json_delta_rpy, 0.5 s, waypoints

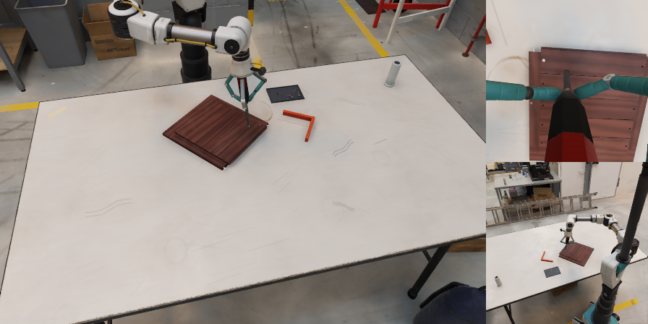R 637 -136 888, 14 3 -99, -14 -99 -5, 17, tips 0 -14 166, 14 8 166, -13 8 166. Base. Camera 1477 -755 1783, -53 38 -76, 58 82 1

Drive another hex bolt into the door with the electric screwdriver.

{"arm": {"position": {"x": 40.7, "y": -118.1, "z": 0.4}, "rotation": {"roll": 0.8, "pitch": -3.3, "yaw": 0.0}, "grip": 0.02, "thumb": {"thumb_x": 0.0, "thumb_y": 9.0, "thumb_z": -5.8}, "index": {"index_x": -14.9, "index_y": -6.9, "index_z": -9.7}, "middle": {"middle_x": 16.0, "middle_y": -7.1, "middle_z": -10.0}}}
